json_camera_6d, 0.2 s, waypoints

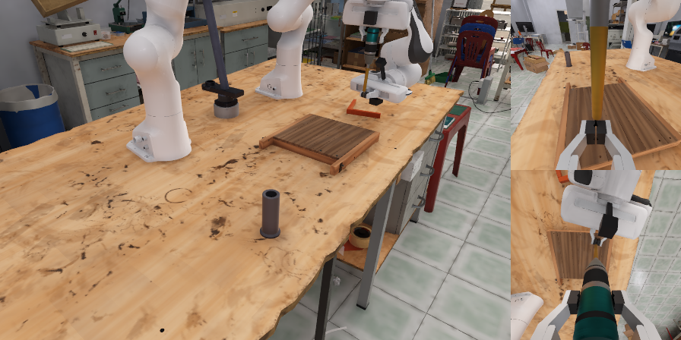R 365 -412 1169, -1 87 49, 80 30 -52, 35. L 372 -254 1264, -78 39 -49, -63 -39 67, 2. Camera 560, 0 -87 -50
{"right": {"position": [0.365, -0.412, 1.169], "rotation": [0.595, -0.392, 0.701, 0.803, 0.296, -0.517], "gripper": 0.035}, "left": {"position": [0.372, -0.254, 1.264], "rotation": [-0.072, -0.831, -0.552, -0.625, -0.394, 0.674], "gripper": 0.002}}

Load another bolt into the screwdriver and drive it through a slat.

{"right": {"position": [0.365, -0.412, 1.169], "rotation": [0.595, -0.391, 0.702, 0.804, 0.295, -0.517], "gripper": 0.000}, "left": {"position": [0.374, -0.256, 1.263], "rotation": [-0.071, -0.832, -0.550, -0.625, -0.393, 0.675], "gripper": 0.003}}
